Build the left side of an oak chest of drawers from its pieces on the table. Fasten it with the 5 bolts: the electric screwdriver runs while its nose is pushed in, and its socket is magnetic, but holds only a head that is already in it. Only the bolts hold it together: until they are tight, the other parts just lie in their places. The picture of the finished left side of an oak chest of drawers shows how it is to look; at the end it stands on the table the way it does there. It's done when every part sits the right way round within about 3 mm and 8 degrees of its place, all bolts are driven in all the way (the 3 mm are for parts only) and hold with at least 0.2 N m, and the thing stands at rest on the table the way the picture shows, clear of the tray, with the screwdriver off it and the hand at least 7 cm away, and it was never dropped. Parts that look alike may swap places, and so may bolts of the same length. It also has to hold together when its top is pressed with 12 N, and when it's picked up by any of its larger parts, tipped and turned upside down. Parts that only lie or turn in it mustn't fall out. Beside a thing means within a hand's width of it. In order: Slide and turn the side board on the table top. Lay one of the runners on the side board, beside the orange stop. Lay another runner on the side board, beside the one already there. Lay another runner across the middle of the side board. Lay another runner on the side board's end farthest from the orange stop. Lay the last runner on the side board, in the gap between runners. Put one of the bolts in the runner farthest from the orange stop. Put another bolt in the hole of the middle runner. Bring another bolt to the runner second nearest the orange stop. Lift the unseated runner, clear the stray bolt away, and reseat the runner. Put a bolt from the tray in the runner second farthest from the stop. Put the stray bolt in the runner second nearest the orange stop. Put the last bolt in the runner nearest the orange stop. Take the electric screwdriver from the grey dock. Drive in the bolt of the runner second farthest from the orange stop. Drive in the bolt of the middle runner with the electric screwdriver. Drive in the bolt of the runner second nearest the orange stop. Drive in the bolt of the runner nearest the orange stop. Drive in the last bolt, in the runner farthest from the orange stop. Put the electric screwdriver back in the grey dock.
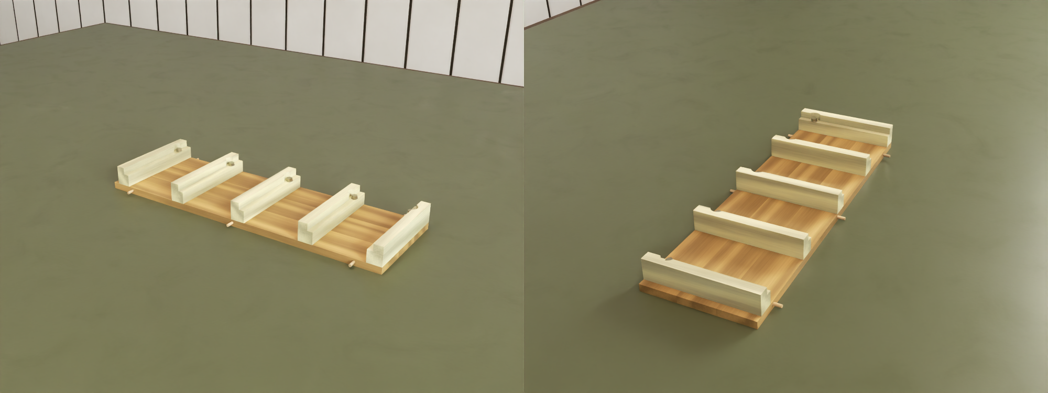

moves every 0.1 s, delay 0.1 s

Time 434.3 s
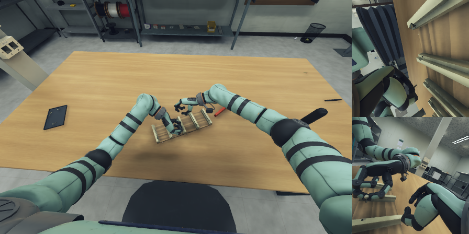C556 R503629342456586475414466537004t515528591i515552592m505536563e583584287 L506630321584551517486490599000t516465590i516456591m506463554e428611277 E504548

R493504502500499501500 L503502501508508493500
R494503501500499501500 L502501501507507495500
R496501500501499501500 L502500501505505496500
R498500500 L501500500504503498500
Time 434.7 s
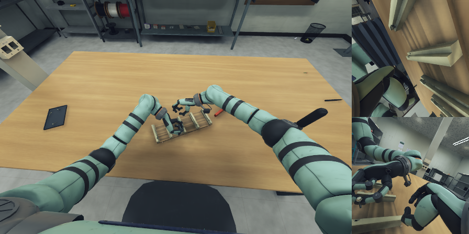C556 R500632343454585473413464535004t515528591i515552592m505536563e577585288 L508631321592538511498479598000t516465590i516456591m506463554e431611278 E504548

R499500499500500500500e493504499 L500499500502502499500
R500499499
R500498499500500500500
L500499499
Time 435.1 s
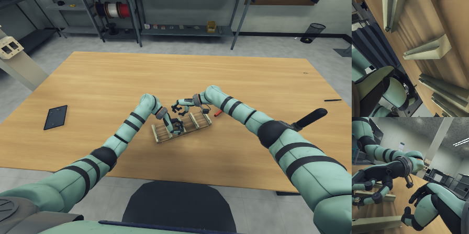C556 R500632344454585474413464534004t515528591i515552592m505536563e575587288 L508631322593536508501476597000t516465590i516456591m506463554e432610278 E504548

hold
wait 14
Lt499498499
hold
hold
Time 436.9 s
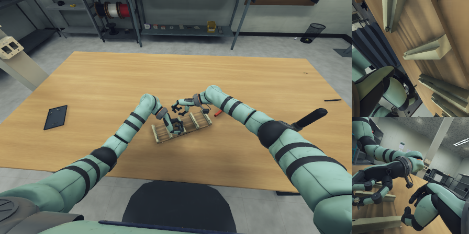C556 R500632344454585474413464534004t515528591i515552592m505536563e575587288 L508631322593536508501476597000t516465590i516456591m506463554e432610278 E504548

hold
hold
Lt500498499
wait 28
L500500499
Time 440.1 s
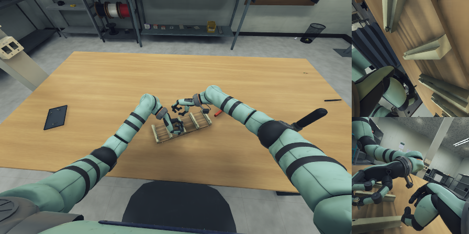C556 R500632344454585474413464534004t515528591i515552592m505536563e575587288 L508631322593536508501476597000t515465590i516456591m506463554e432610278 E504548

L500501499499500499500
L500503498498499499500e506502499
L501504498498499500500
L501504499498500500500
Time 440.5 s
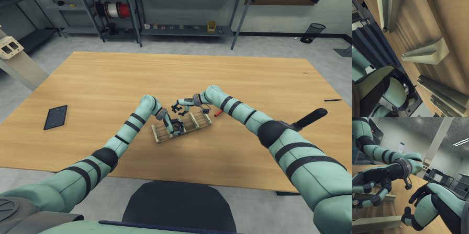C556 R500632344454585474413464534004t515528591i515552592m505536563e575587288 L509633322593535508500478597000t515465590i516456591m506463554e433611278 E504548

L501504499498500499500
L501503499
L500503499e498498503
hold
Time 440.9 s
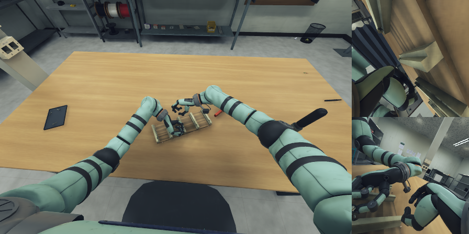C556 R500632344454585474413464534004t515528591i515552592m505536563e575587288 L509635322594535508500480598000t515465590i516456591m506463554e435611278 E504548

L499500499e497497504
L500499499
hold
hold
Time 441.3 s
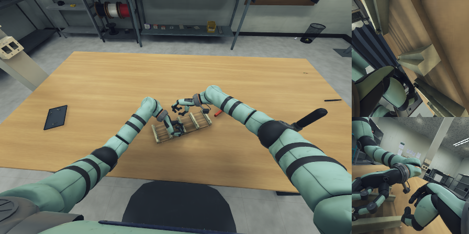C556 R500632344454585474413464534004t515528591i515552592m505536563e575587288 L509636322593535508499480598000t515465590i516456591m506463554e433610278 E504548

L500499499
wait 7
L500499499
L499500499t500499500i500502499m500500501
L500500499
L500500499m500500502
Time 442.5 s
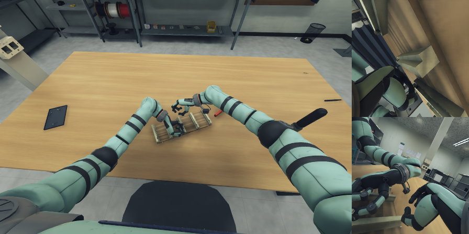C556 R500632344454585474413464534004t515528591i515552592m505536563e575587288 L509636322593535508500480598000t515465590i516456591m506463555e433611278 E504548

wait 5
Lm499500501
hold
hold
hold
hold
Li500501500
Lt500501500i500499500
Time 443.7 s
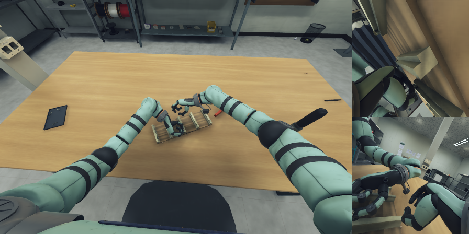C556 R500632344454585474413464534004t515528591i515552592m505536563e575587288 L509636322593535508500480598000t515465590i516456591m505463557e433611278 E504548

hold
Lt500502500i500498500
Lt500502500i500498500
Lt500502500i500498500m500500501
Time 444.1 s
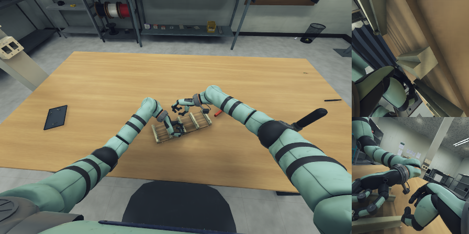C556 R500632344454585474413464534004t515528591i515552592m505536563e575587288 L509636322593535508500480598000t515466590i516455592m505463557e433611278 E504548

Lm500500503
Lt500501500m500501504
hold
L499499500m500500502
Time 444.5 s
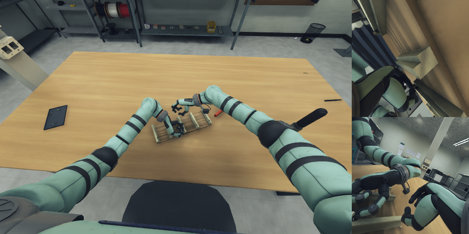C556 R500632344454585474413464534004t515528591i515552592m505536563e575587288 L509636322593535508500480598000t515468590i516453592m505464560e433611278 E504548

L498499501i500499500
L498498501m500500501
hold
Lt500502500i499499500
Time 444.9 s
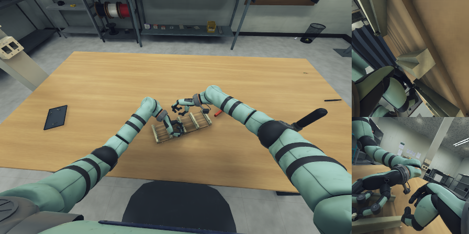C556 R500632344454585474413464534004t515528591i515552592m505536563e575587288 L508636322593535508500480598000t515468590i516452592m505464562e433610279 E504548

Lt500504500i499496500
L500498498t500504500
L499495498
L498490498i500499500
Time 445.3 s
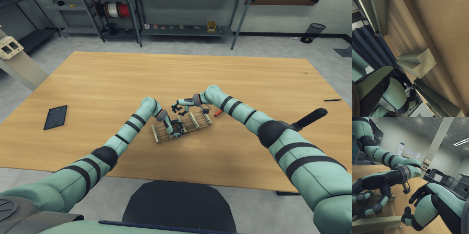C556 R500632344454585474413464534004t515528591i515552592m505536563e575587288 L508636322593535508499480598003t515472590i515449592m505464562e432610279 E504548

L496485498
L495481498499500500500
L496483499
L498488500
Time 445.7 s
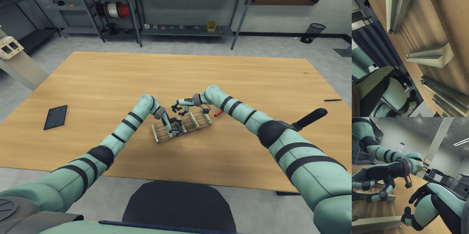C556 R500632344454585474413464534004t515528591i515552592m505536563e575587288 L506630322593535508499480598004t515472590i515449592m505464562e430610279 E504548

L500493500
L500496499
hold
hold
